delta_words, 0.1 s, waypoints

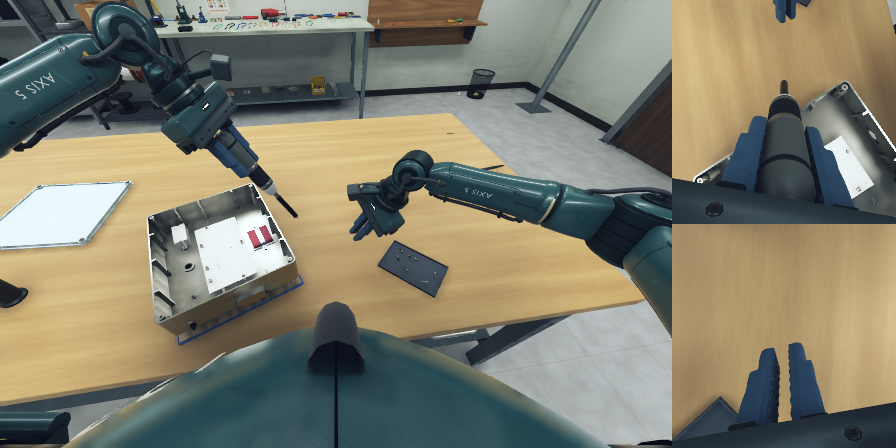R 51 449 374, -43 90 5, -41 -24 88, 10. L -165 256 379, 46 89 2, -25 15 -96, 29. Base. Head 0 48. Camera 523, 0 74 67, 100 0 0

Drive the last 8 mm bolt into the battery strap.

R right 40 down 9 near 4 tipaway 10 ccw 17 tipright 8 L left 2 up 30 near 4 tipnear 8 ccw 18 tipleft 9 close 14 B500499500 E502500
